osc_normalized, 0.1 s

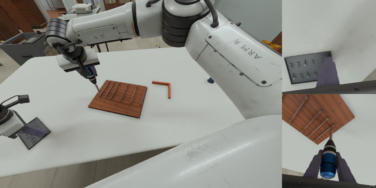R 606 88 174, 51 5 -86, -10 99 0, 37. L 439 375 23, 0 0 -100, -79 -62 0, 0. Base. Head -20 50. Camera 143 -26 490, 60 -22 -77, -34 -94 0

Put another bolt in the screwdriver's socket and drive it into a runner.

[-0.005, -0.003, -0.003, 0.000, 0.000, 0.000, 0.57, 0.005, 0.006, -0.002, 0.000, 0.000, 0.000, 0.99, 0.000, 0.000, 0.000, 0.000, 0.000]
